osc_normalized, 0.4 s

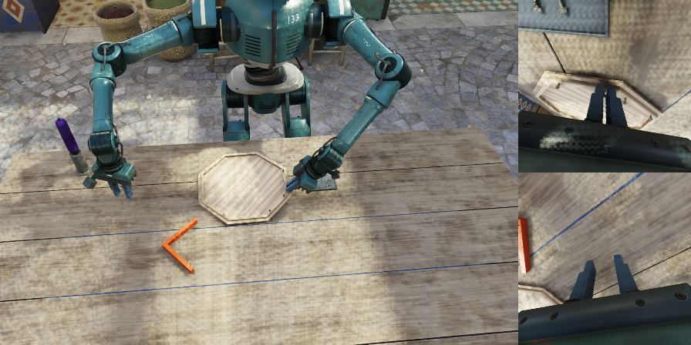R 487 -493 112, 0 0 -100, -35 -94 0, 30. L 444 32 32, -20 -50 -84, 97 -24 -9, 6. Base. Camera 1289 -153 1064, -66 6 -75, 9 100 0

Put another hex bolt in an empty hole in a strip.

[0.000, 0.000, 0.000, 0.000, 0.000, 0.000, 0.46, 0.000, 0.000, 0.000, 0.000, 0.000, 0.000, 0.62, 0.000, 0.000, 0.000]
